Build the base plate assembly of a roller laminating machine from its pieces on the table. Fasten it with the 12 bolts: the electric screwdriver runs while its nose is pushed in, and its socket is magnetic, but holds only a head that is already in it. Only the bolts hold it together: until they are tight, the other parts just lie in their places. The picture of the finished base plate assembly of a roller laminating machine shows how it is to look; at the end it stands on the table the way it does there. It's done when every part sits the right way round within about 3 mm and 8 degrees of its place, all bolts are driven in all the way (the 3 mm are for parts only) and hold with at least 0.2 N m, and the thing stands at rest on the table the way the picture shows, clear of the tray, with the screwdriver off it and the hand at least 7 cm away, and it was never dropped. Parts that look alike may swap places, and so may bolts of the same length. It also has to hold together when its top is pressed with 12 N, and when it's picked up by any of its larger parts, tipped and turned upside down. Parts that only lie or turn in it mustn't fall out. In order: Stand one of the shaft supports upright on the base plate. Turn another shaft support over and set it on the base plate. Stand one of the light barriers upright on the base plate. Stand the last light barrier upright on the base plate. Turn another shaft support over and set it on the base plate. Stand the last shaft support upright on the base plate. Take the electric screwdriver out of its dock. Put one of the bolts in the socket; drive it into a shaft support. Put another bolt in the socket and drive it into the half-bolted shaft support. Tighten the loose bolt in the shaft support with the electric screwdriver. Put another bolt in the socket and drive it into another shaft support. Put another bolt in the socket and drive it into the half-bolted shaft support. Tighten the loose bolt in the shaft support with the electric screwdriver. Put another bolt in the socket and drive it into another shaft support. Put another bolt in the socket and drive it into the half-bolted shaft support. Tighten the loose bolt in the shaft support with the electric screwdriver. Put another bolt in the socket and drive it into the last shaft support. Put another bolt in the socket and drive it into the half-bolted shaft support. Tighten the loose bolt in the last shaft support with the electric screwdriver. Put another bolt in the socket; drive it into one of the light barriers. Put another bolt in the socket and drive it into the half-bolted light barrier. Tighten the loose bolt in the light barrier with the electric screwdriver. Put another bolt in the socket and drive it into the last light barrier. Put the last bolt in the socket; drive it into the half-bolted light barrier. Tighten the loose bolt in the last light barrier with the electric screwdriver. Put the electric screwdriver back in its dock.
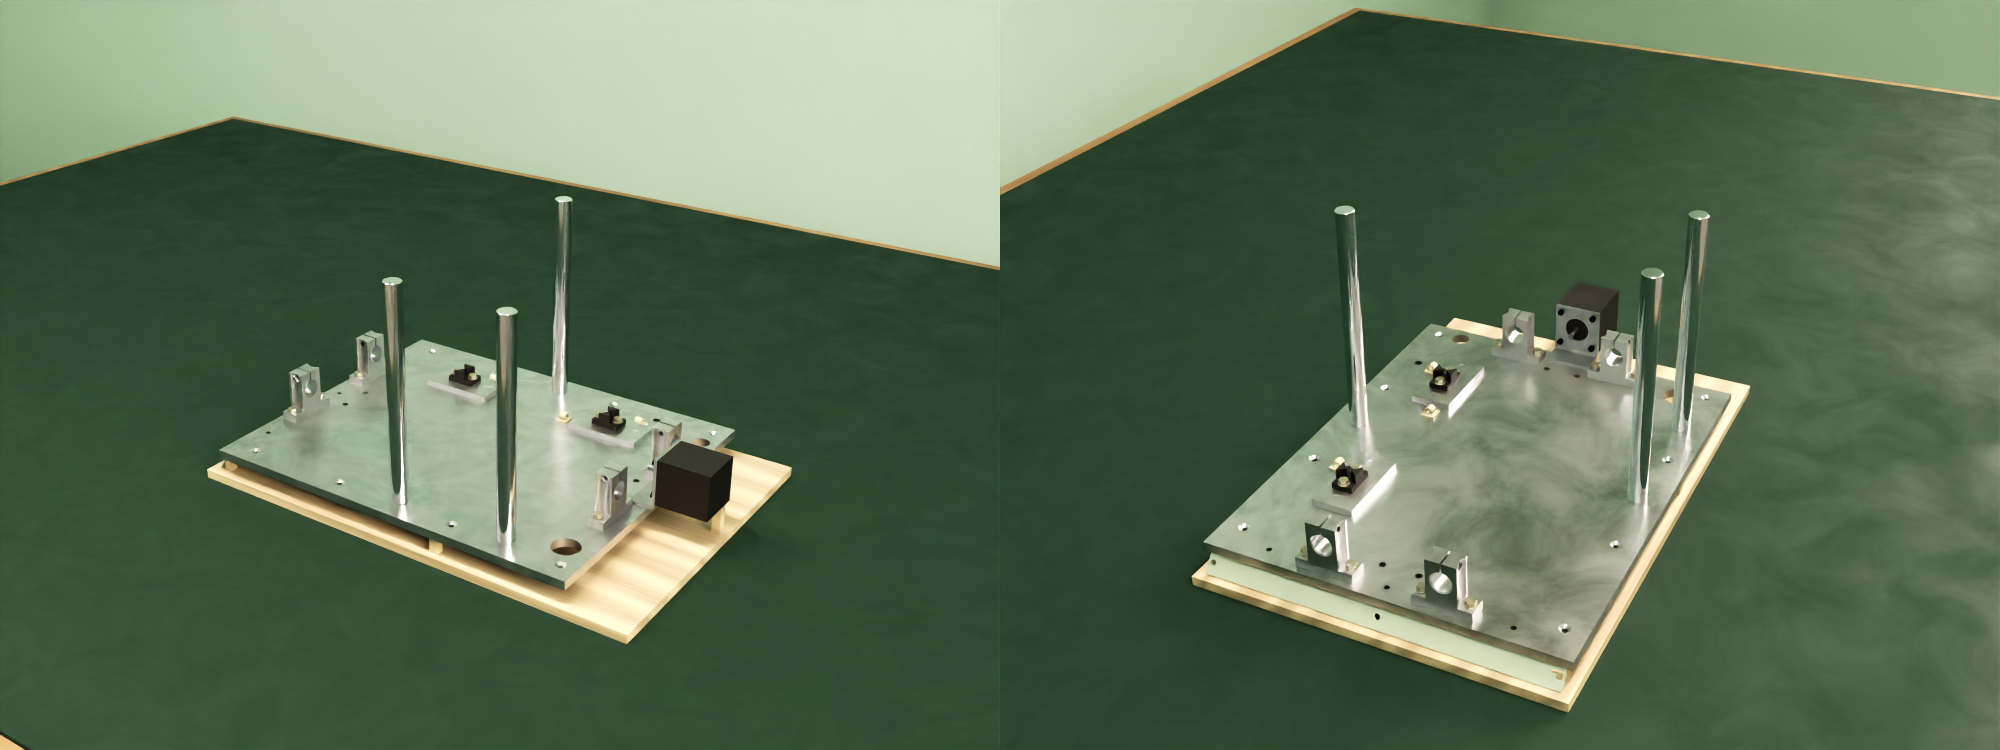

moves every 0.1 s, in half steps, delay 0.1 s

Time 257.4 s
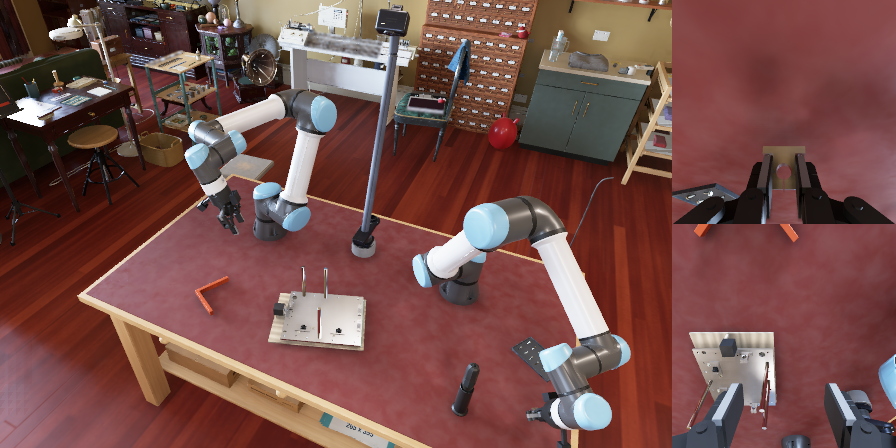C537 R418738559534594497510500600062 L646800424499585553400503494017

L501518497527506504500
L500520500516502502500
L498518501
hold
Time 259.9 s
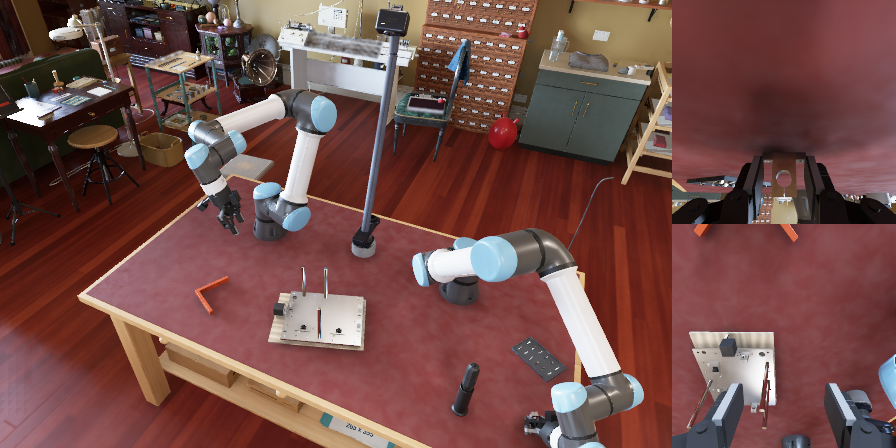C537 R418738559534594497510500600062 L646806423500570571400500500032

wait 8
L500498500
L499494498
L499486496
L500478494
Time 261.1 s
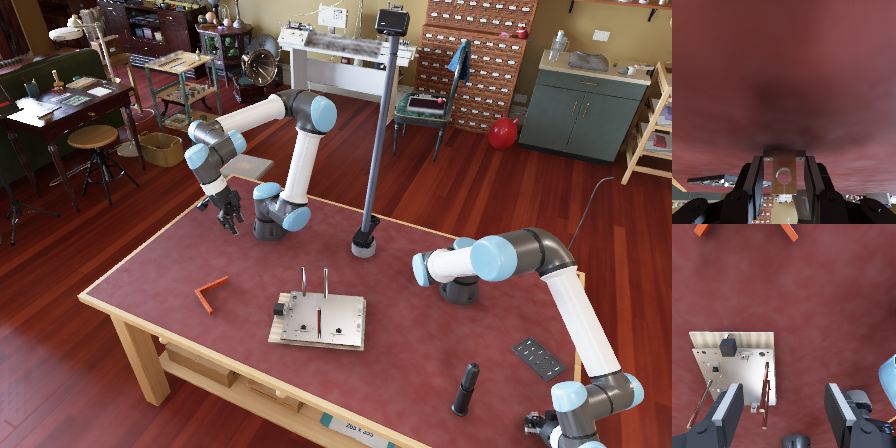C537 R418738559534594497510500600062 L646805423500571571400500500032

L501470491
L501464491500502500500
L501464491497506503500
L500468494493510509500
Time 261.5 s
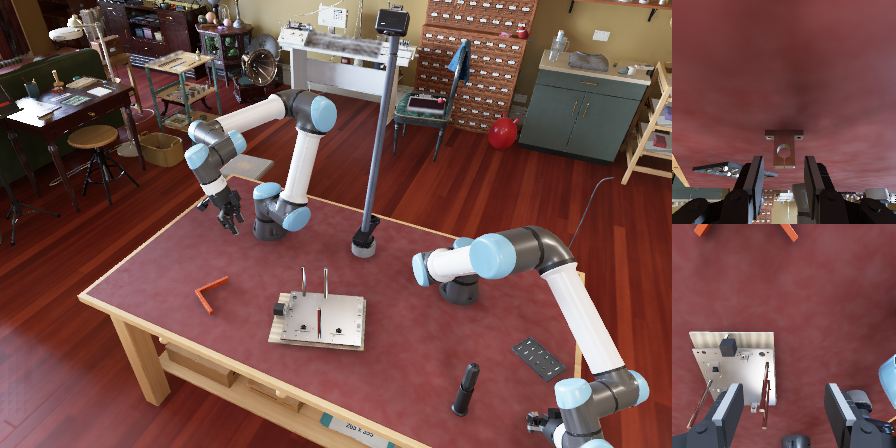C537 R418738559534594497510500600062 L646799421501571571400500501032

L499476496488516518500
L501482502481526527503
L500488506474536532500
L500494506471542535494
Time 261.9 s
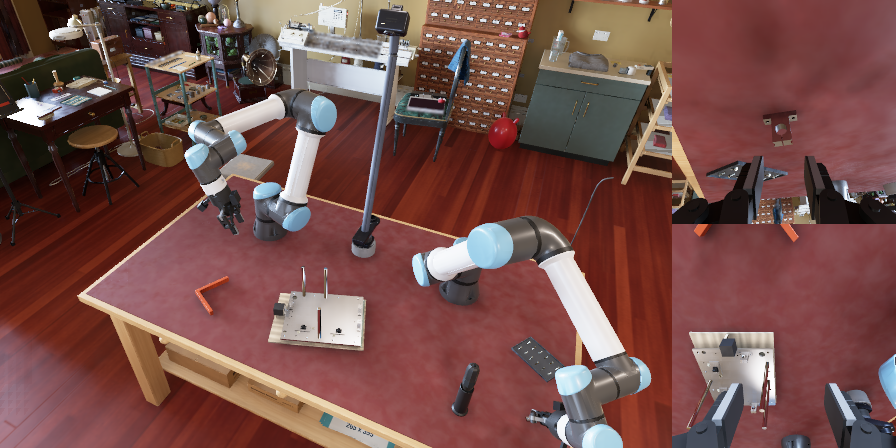C537 R418738559534594497510500600062 L646794421500577564402488515036

L501498508469546534500
L500498511467550531494
L497496510466554529500
L499498509467556524500
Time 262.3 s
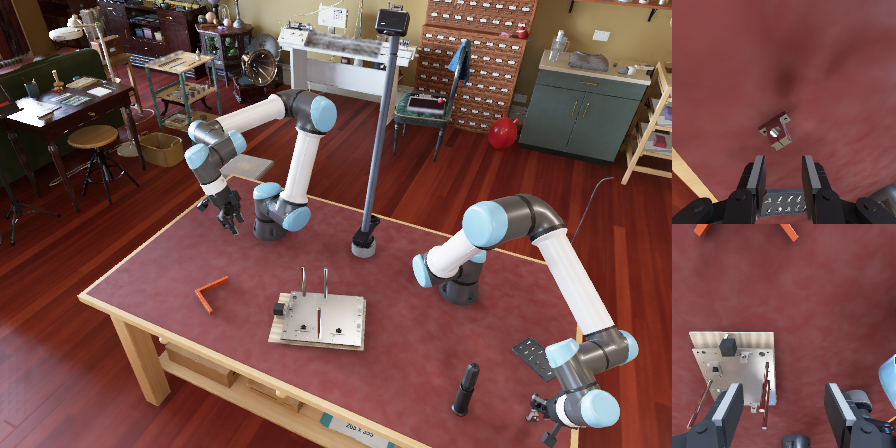C537 R418738559534594497510500600062 L646792422498589545419472552029

L501498508467554520500
L499498509468556517500
L499498509468558513500
L501500508469558508500
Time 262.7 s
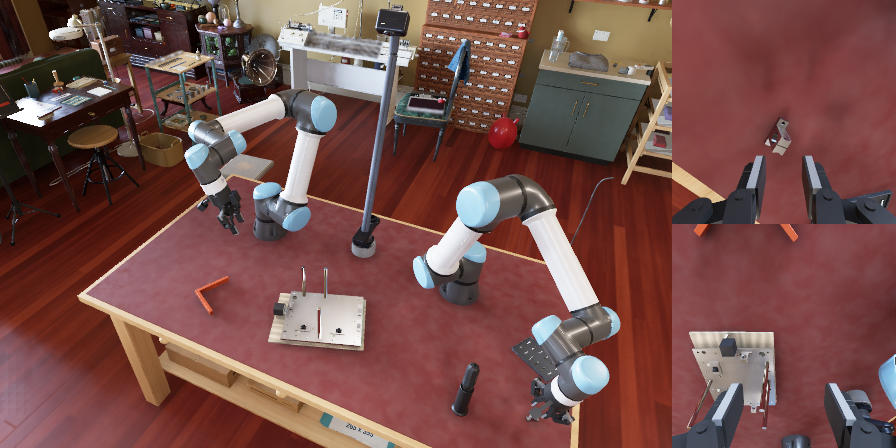C537 R418738559534594497510500600062 L646792424498597523454478586029

L501504508474552504500
L499510507479542502500
L500516504483530500500
L501520502489518500500
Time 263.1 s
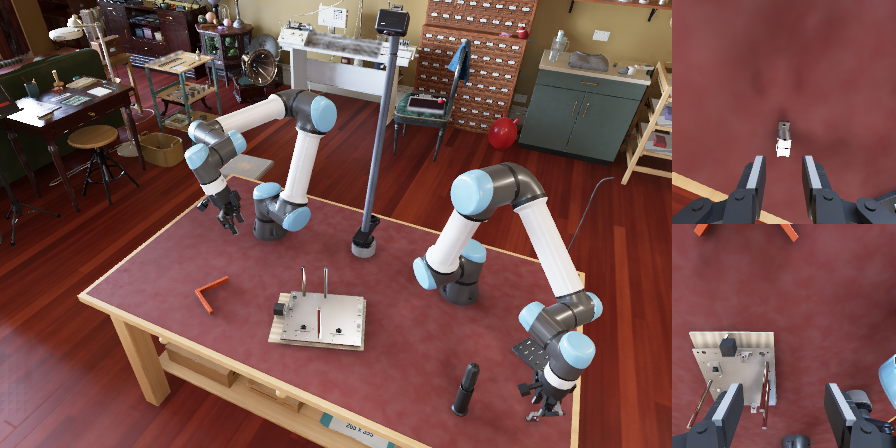C537 R418738559534594497510500600062 L646793426500600504492496600029

L501520502496508500500
L501514502
L498508501
L498504501
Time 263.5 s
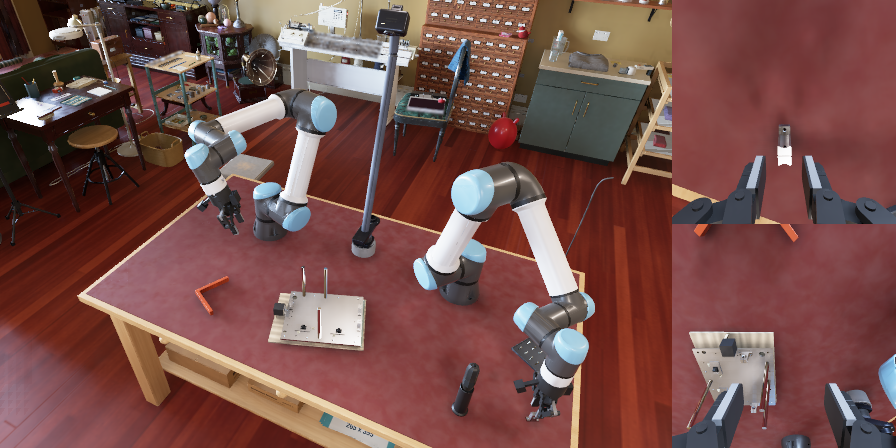C537 R418738559534594497510500600062 L646796426500600499500501600029

hold
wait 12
L500502500
L500504500
L502510499
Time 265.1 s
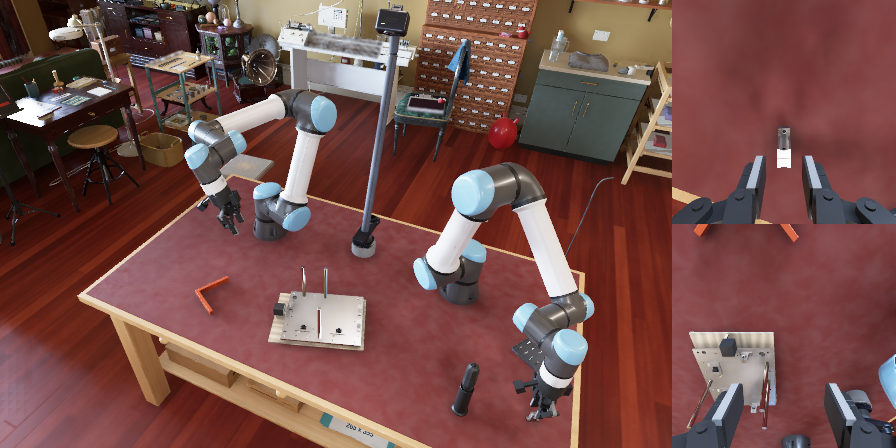C537 R418738559534594497510500600062 L646797427500600499500501600029

L502518499
L501524502
L501526502
L500520500
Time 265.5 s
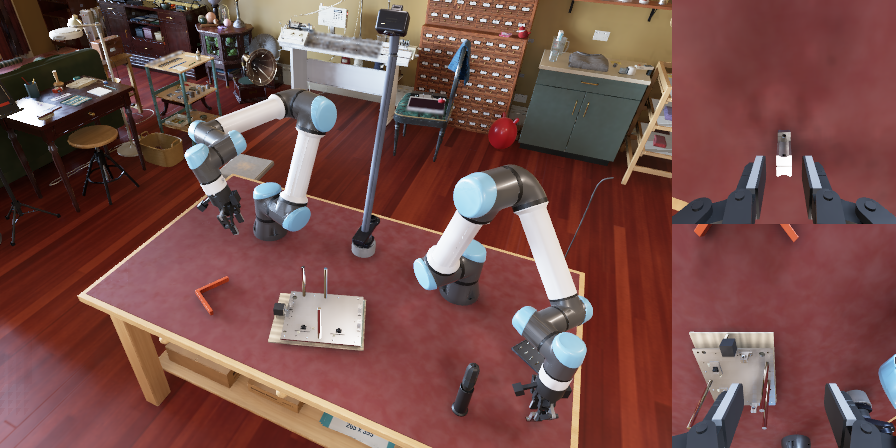C537 R418738559534594497510500600062 L646801427500600500500500600029

L500514500
L500508500500500500482
hold
hold
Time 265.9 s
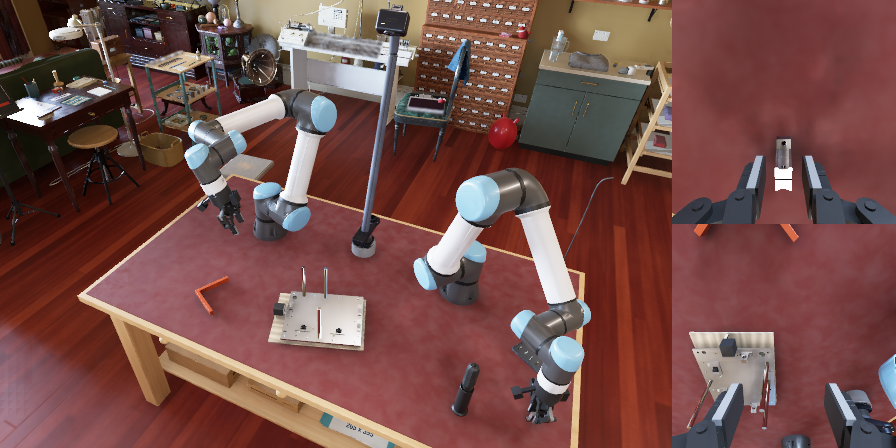C537 R418738559534594497510500600062 L646804427500600499500501600029

hold
hold
hold
L500502500500500500494
L500502500500500500494
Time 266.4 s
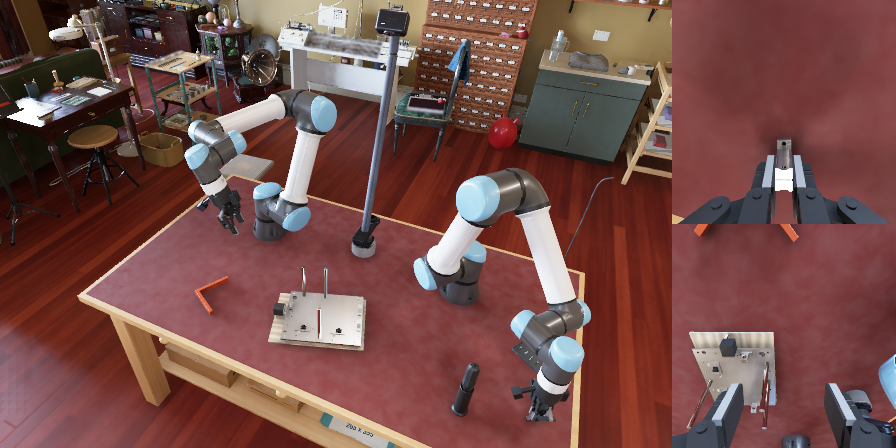C537 R418738559534594497510500600062 L646804427500600500500500600012

L500502500500500500494
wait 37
L500500500
L500496500
L498488501
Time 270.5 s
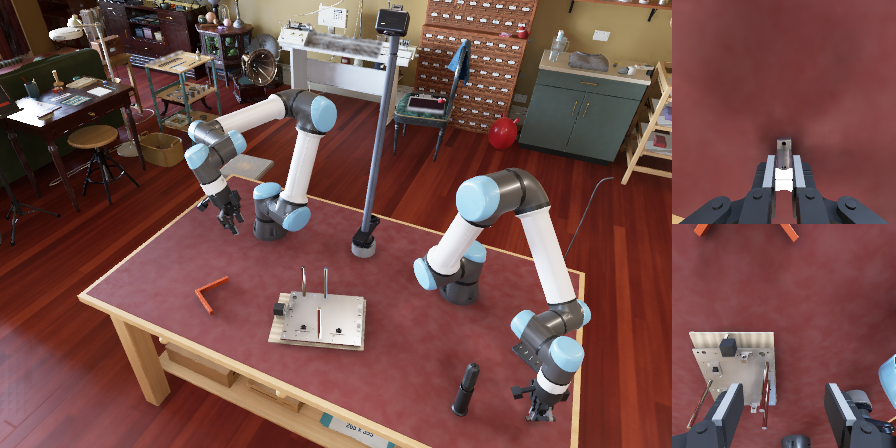C537 R418738559534594497510500600062 L646804427500600499500501600011

L497478503500502500500
L495472509500508500500
L486470525500520500500
L477474544501532502500
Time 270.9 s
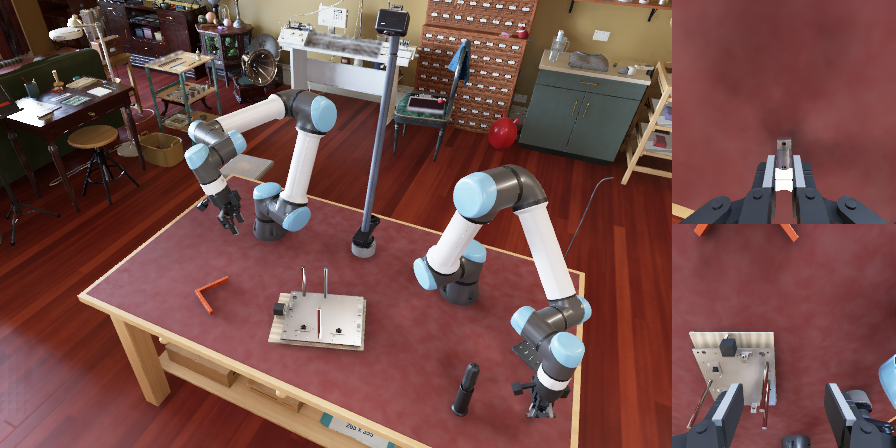C537 R418738559534594497510500600062 L646800428500600499503501600011

L465478564500544500500
L455484576502554499500
L448486584502562499500
L444490585503564501500
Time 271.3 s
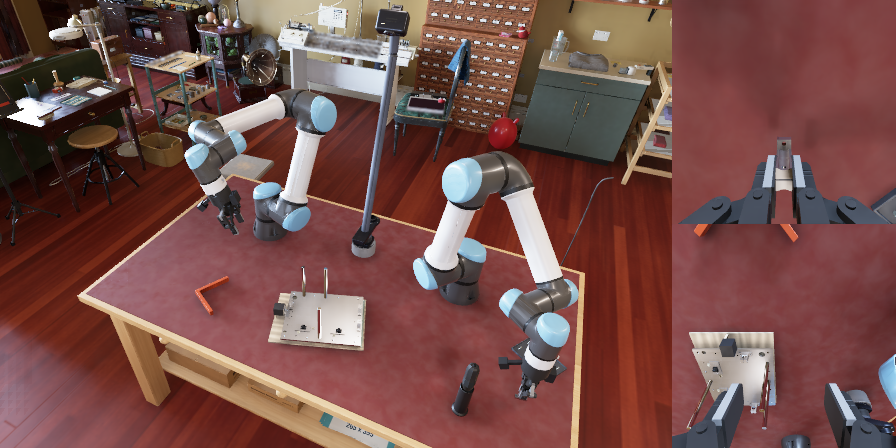C537 R418738559534594497510500600062 L638795441500600499534501594011

L439492585503566501500
L438492581503564501500
L435492578503564501500
L432492577501566502500
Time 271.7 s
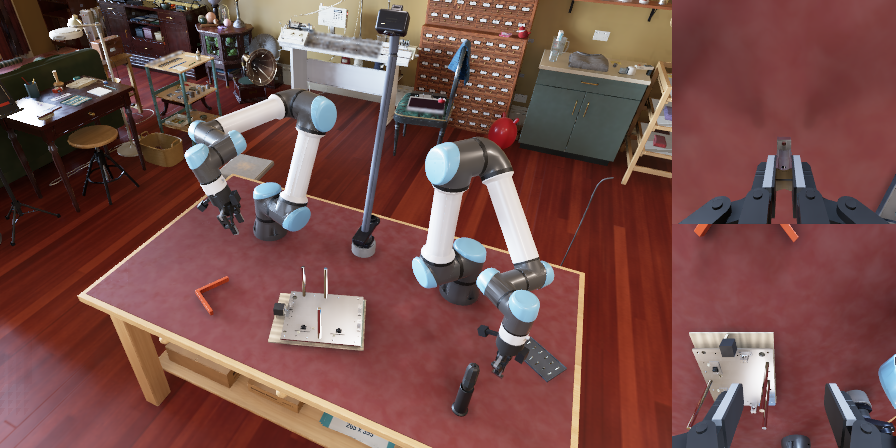C537 R418738559534594497510500600062 L625793459501600500575500566011

L431492575501564502500
L430490572503562501500
L424490569503564501500
L420492565503564501500
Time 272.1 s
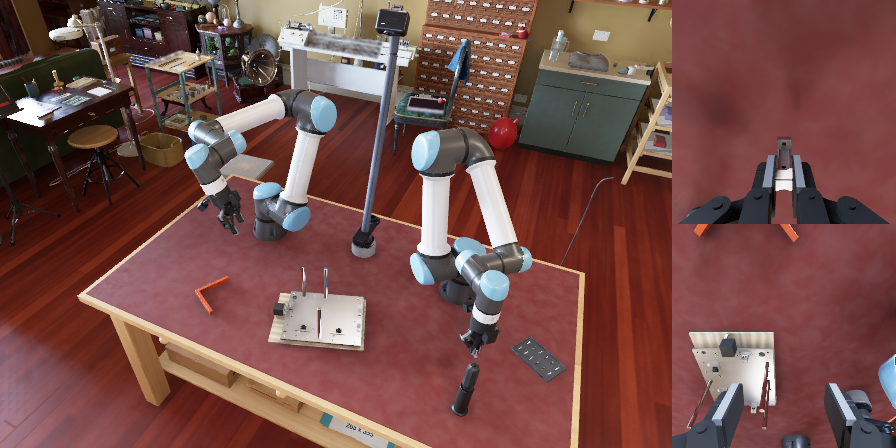C537 R418738559534594497510500600062 L610791476501600499597499523011

L420492563503566501500
L418492559501564504500
L415492556501564504500
L411492553503564501500
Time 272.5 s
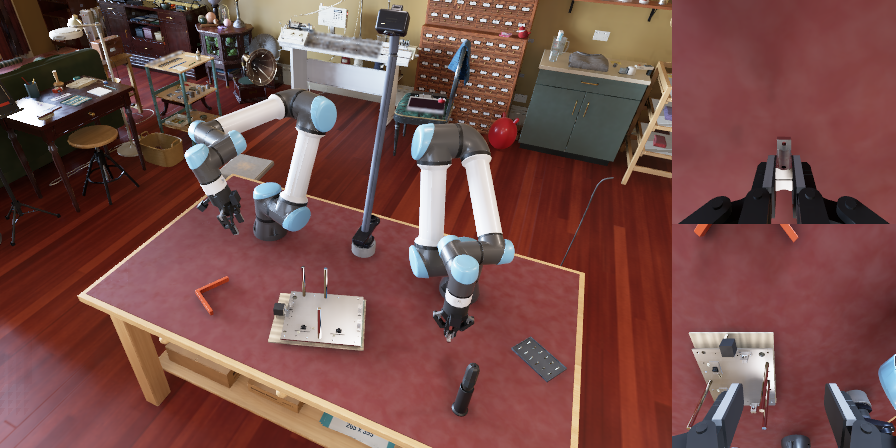C537 R418738559534594497509500600062 L592790490501600500596499474011

L409492552503566501500
L410492549501566504500
L410492545501564504500
L406492540501562504500
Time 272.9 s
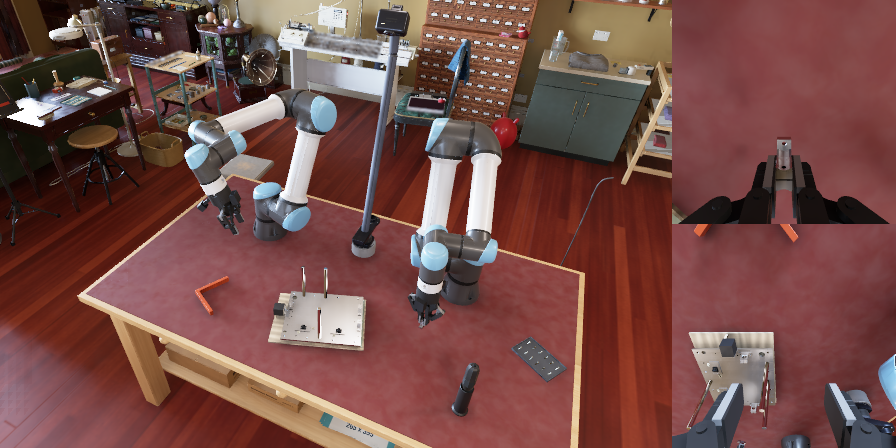C537 R418738559534594497509500600062 L573788501502600500572498430011

L401492538503564503500
L402494531503564503500
L399494528501566504500
L399494523501562504500
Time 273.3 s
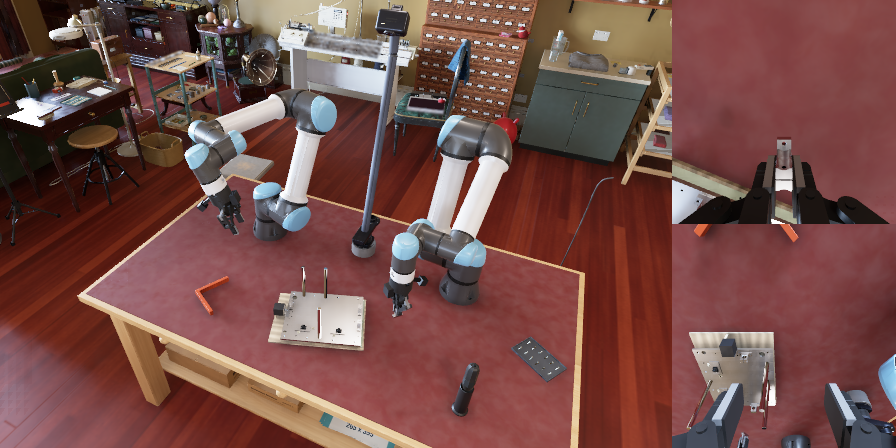C537 R418738559534594497510500600062 L552786510502600500530500405011

L398494520501562504500
L399496517501564504500
L398496513501564504500
L397496507501564504500
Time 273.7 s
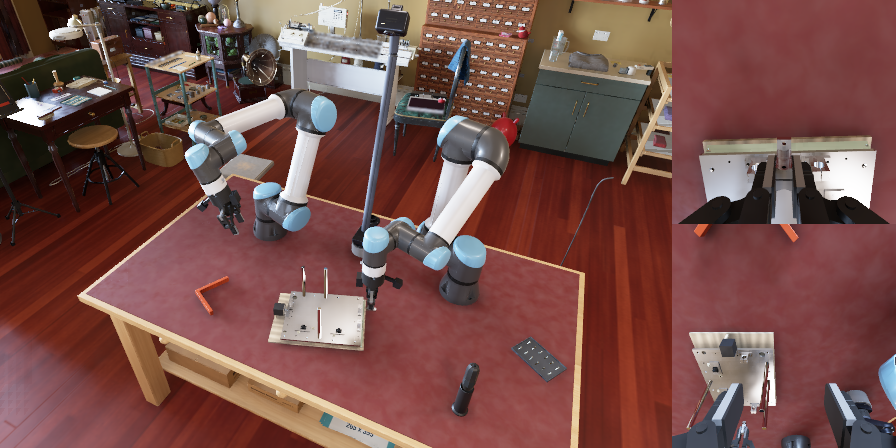C537 R418738559533594497510500600062 L530785515501600500481500402011

L395494506501566502500
L394494504501564502500
L392496500501564504500
L395498495501564504500
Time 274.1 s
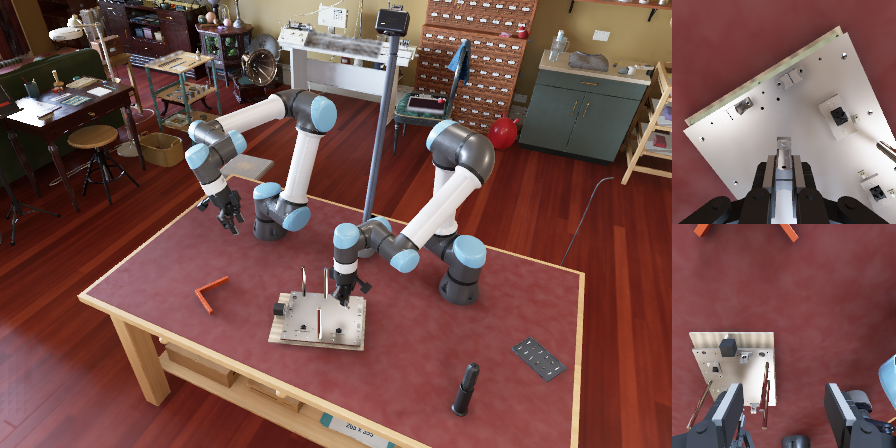C537 R418738559533594497510500600062 L507784516502600499437500422011

L393498491501564504500
L394498489501564504500
L395498486501564502500
L400500482501560502500
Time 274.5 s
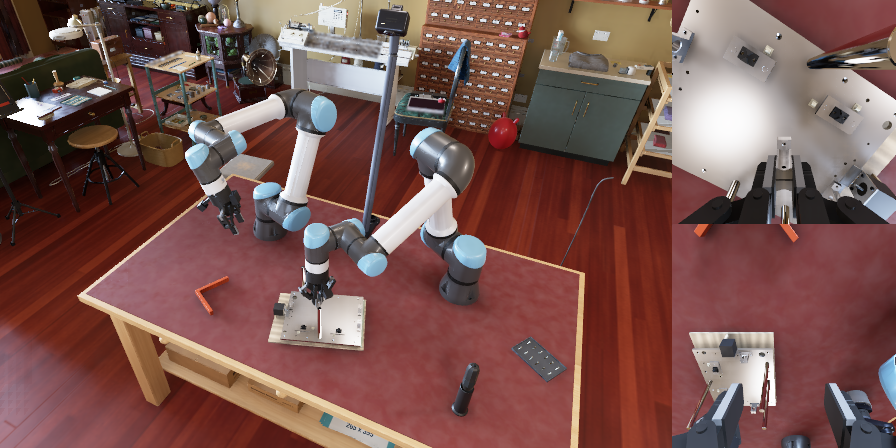C537 R418738559533594497510500600062 L484783515501600500408501462011

L413500483501552502500
L429500485501544504500
L453500491501530504500
L472502494501518502500
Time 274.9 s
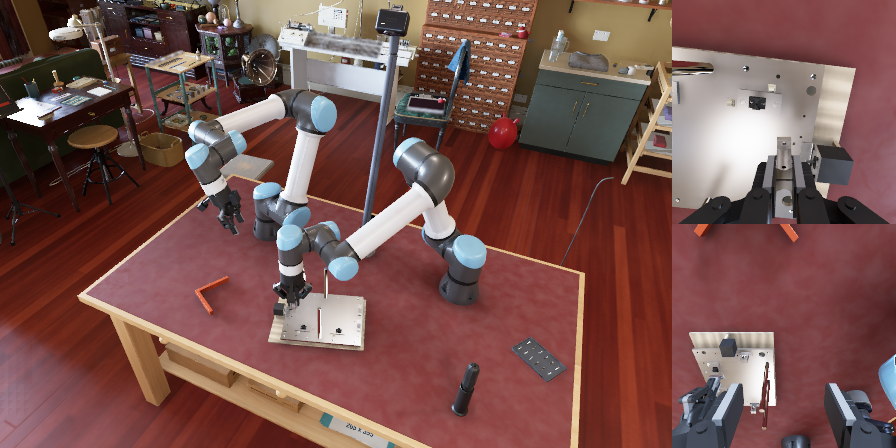C537 R418738559533594497510500600062 L465783512500600500400500501011

L486500497
hold
hold
hold
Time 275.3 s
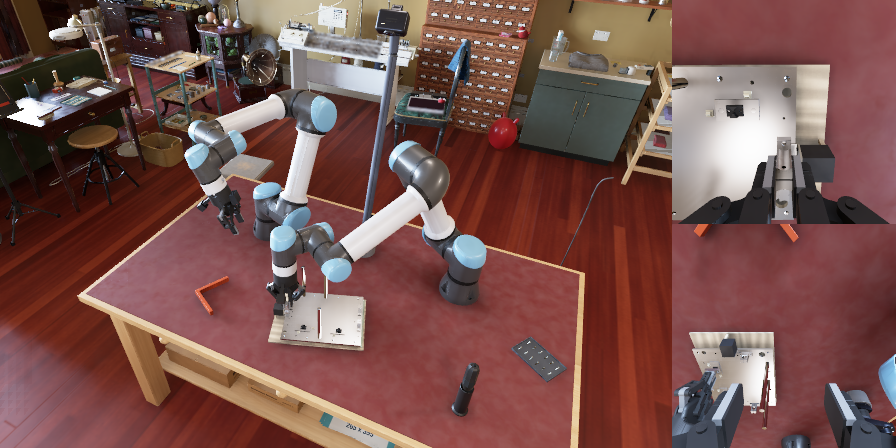C537 R418738559534594497510500600062 L461783512500600500400500510011

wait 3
L500506500
L500514500
L500522500
L500528500498500501500
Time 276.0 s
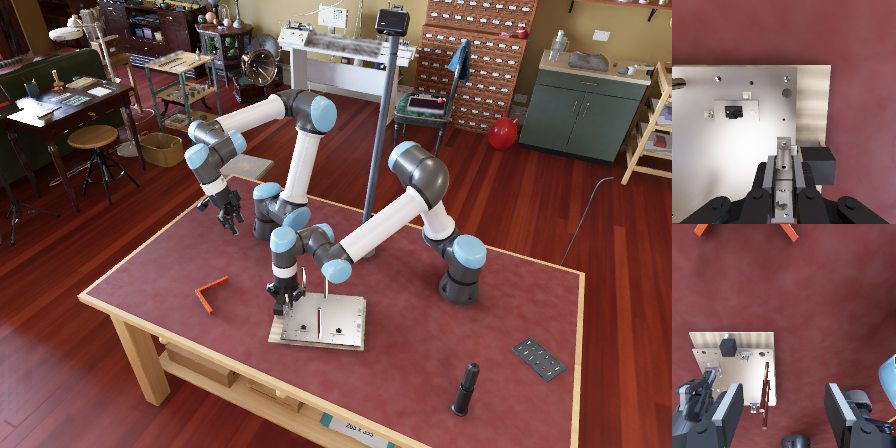C537 R418738559534594497510500600062 L461784512500600500400500509011

L500536500
L500538500
L500534500
L502526499
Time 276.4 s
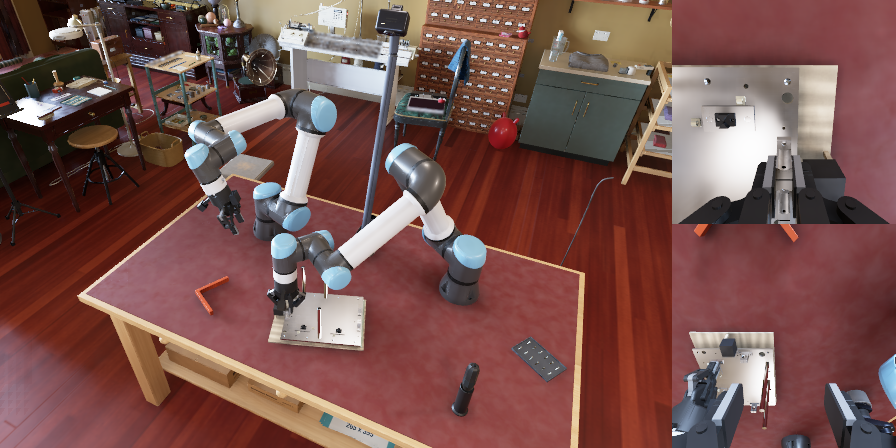C537 R418738559534594497510500600062 L461792512500600499400500509011

L500516500
L500510500
L500506500
hold
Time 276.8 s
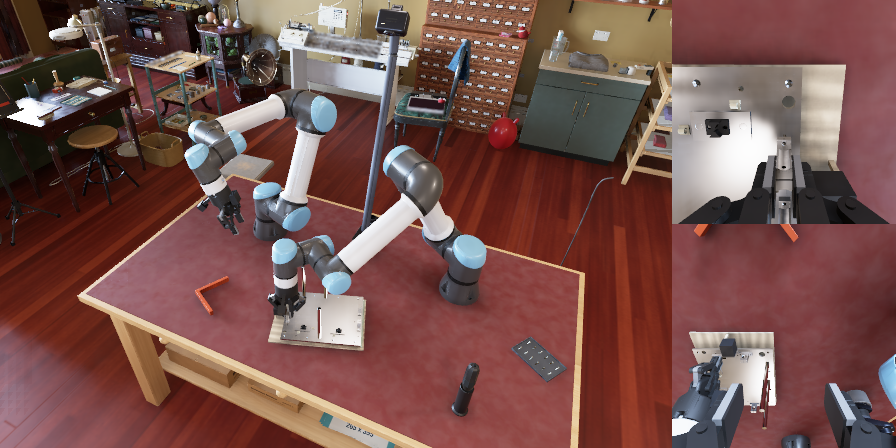C537 R418738559534594497510500600062 L461796512499600499400500509011

hold
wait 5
L500502500
L500506500
L500508500
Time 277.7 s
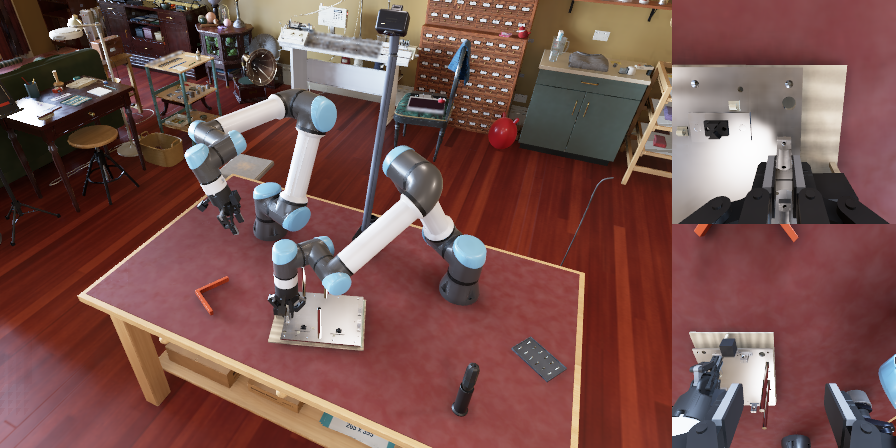C537 R418738559534594497510500600062 L461797511499600499400499509011

L500508500
L500506500
L500504500
L500502500
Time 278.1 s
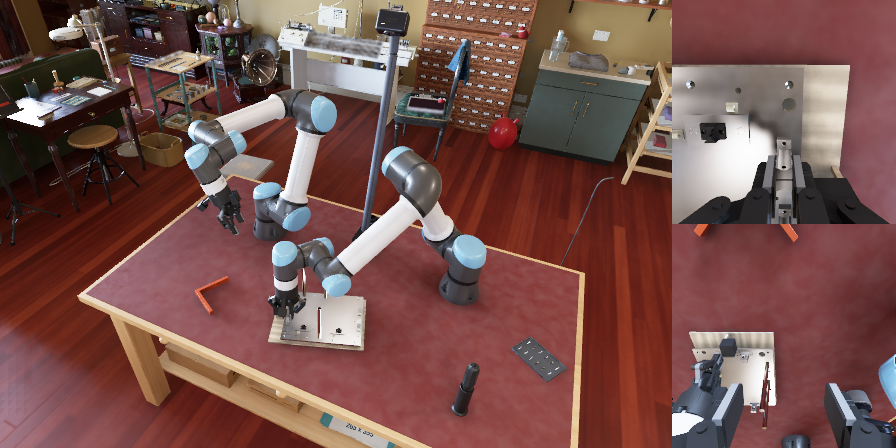C537 R418738559534594497510500600062 L461798511499600499400500509011

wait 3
L500502500499500498514
L500502500499500498511
hold
hold
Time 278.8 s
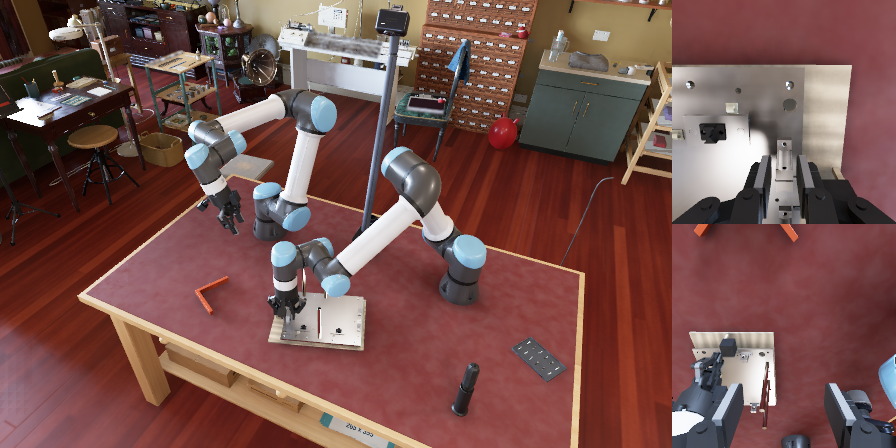C537 R418738559534594497510500600062 L461799511500600499400500509022

hold
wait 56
L500500500500500500489
hold
L500500500500500500486
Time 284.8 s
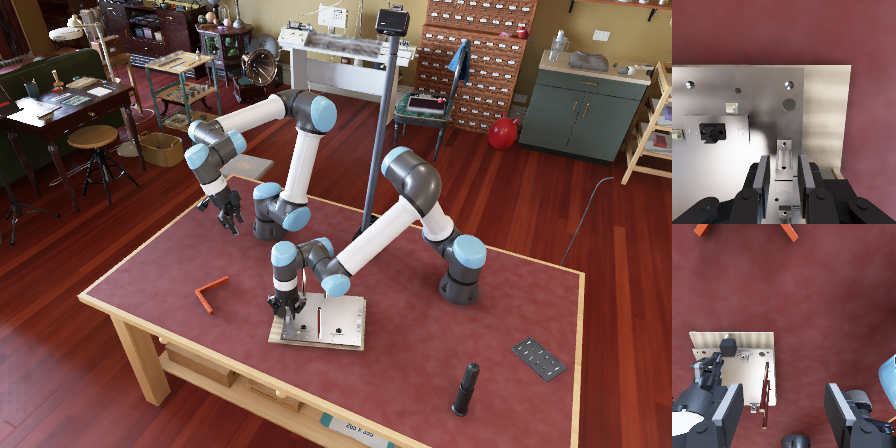C537 R418738559534594497510500600062 L461798511500600499400500509014

hold
hold
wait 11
L500500500
L500494500
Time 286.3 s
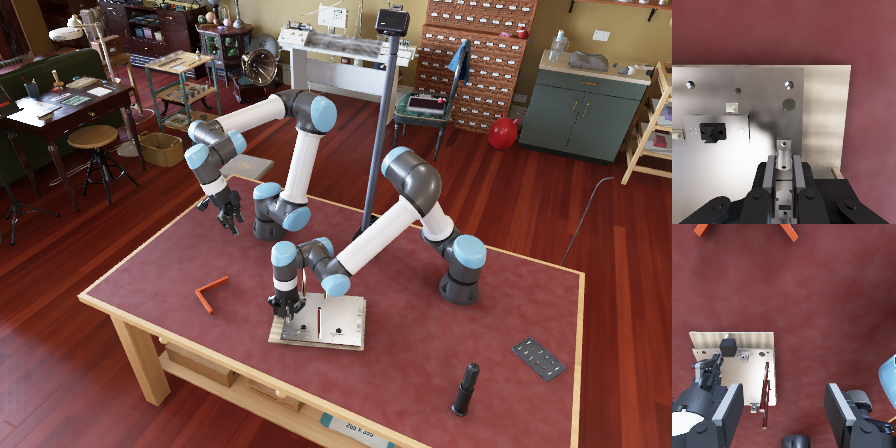C537 R418738559534594497510500600062 L461798511500600499400500509011

L500488500
L500478500500498500500
L500472500500490500500
L500470500500478500500
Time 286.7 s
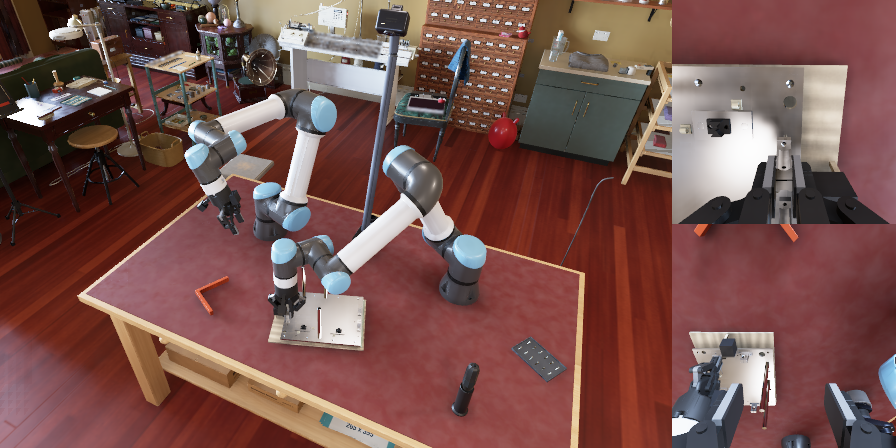C537 R418738559534594497510500600062 L462795511500600499400500508011

L500474500500464500500
L498482501500450500500
L500490500500440500500
L500494500500432500500
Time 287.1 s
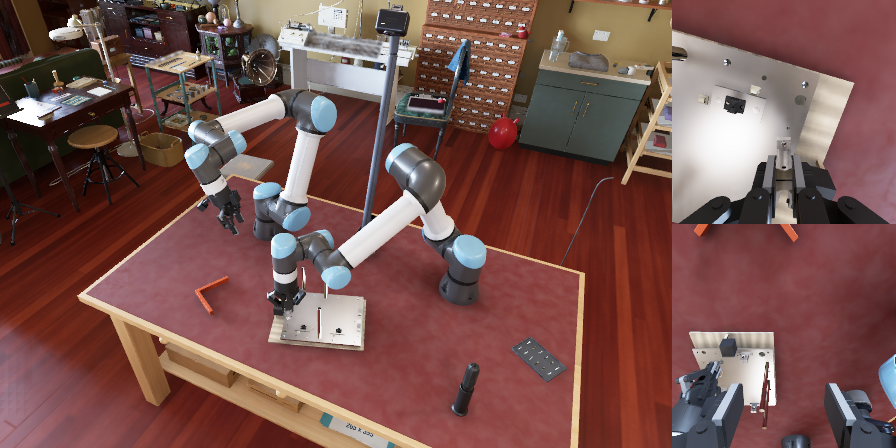C537 R418738559534594497510500600062 L461790512500600499403500476011

L500494500500430500500
L500494500499430498500
L499494498499430498500
L500494500500430500500
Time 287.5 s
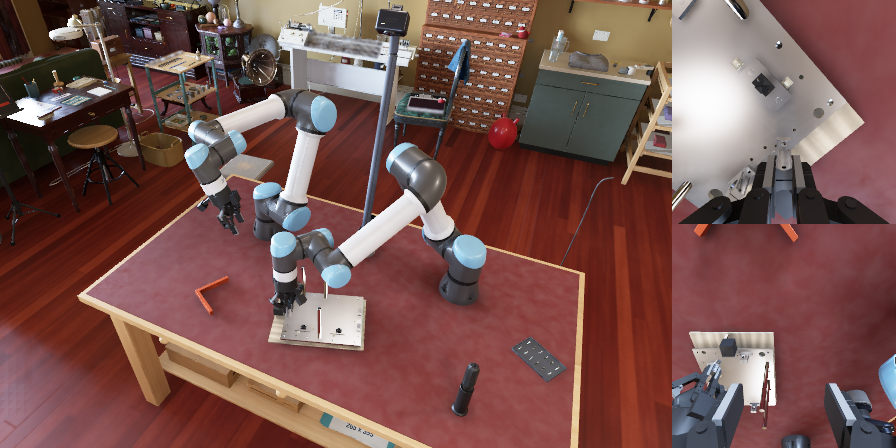C537 R418738559534594497510500600062 L462789512500600500429500430011

L500494500500428500500
L500494500500430500500
L500494500499430498500
L500492500499430498500
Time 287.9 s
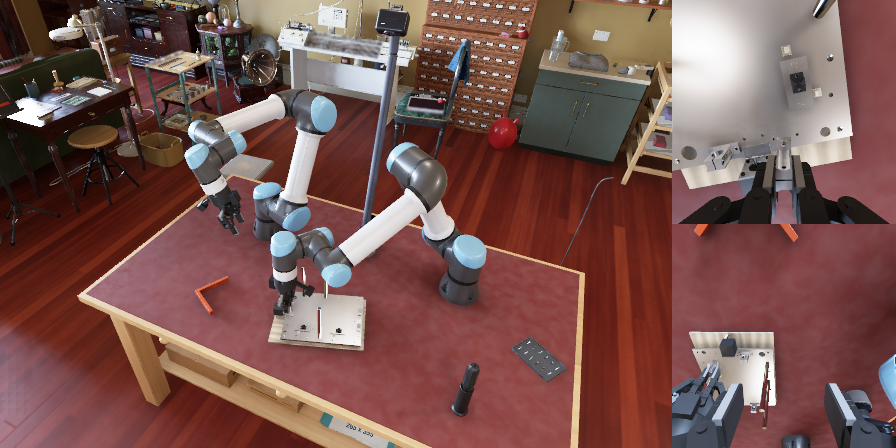C537 R418738559534594497510500600062 L462788512500600500476500403011

L500494500500430500500
L499494498500430500500
L499494498500428500500
L500494500500428500500
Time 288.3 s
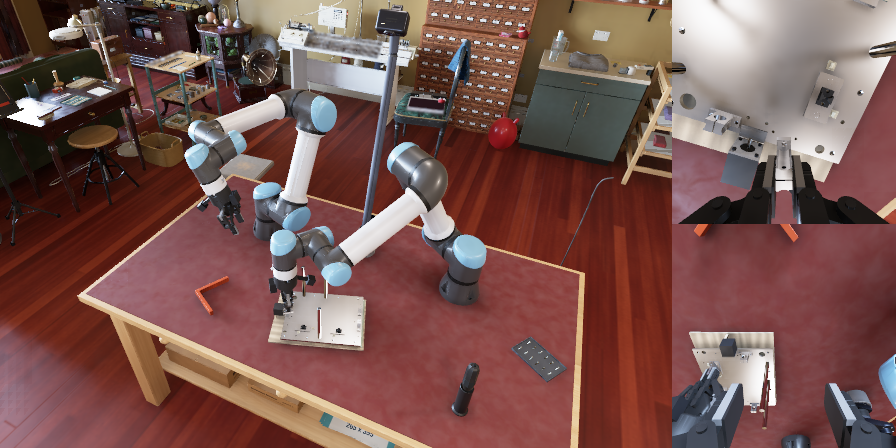C537 R418738559534594497510500600062 L462786511500600501530501405011

L500494500499428498500
L500494500499430498500
L500494500500430500500
L500494500500428500500
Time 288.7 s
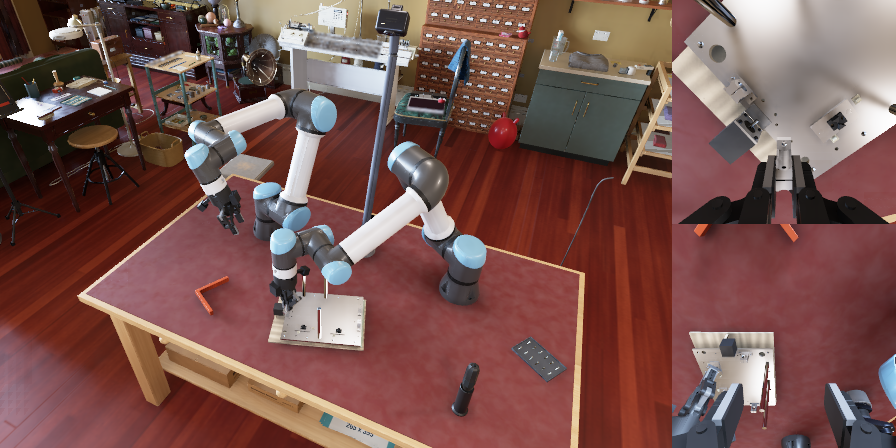C537 R418738559534594497510500600062 L462785512500600501575501434011

L500494500499432498500
L500496500499442498500
L500496500500450500500
L499498498500468500500
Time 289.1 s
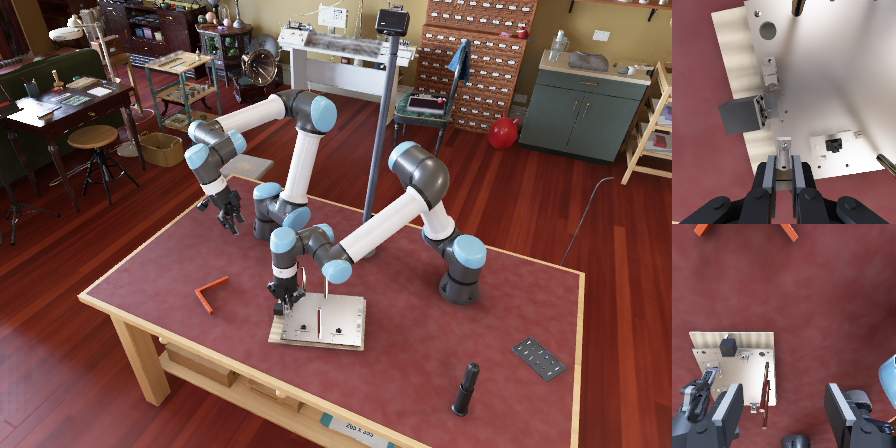C537 R418738559534594497510500600062 L462784512499600501597501477011

L499498498500480500500
hold
hold
hold
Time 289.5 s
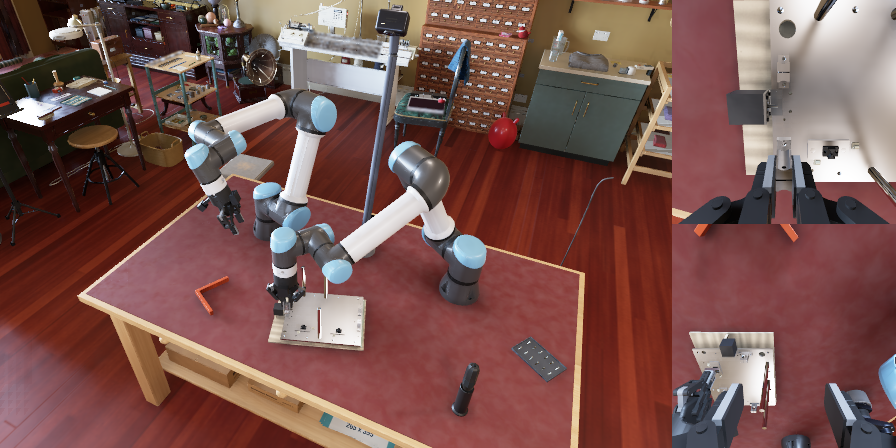C537 R418738559534594497510500600062 L461783511499600501599501490011

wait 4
L501506502
L501512502
L500522500499498498500
L500528500
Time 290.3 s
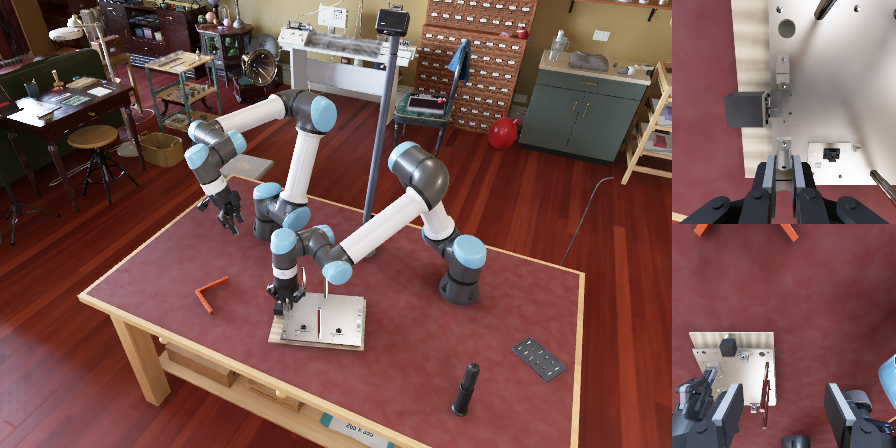C537 R418738559534594497510500600062 L462785511499600501599501490011

L500534500
L498536501
L500536500
L500526500
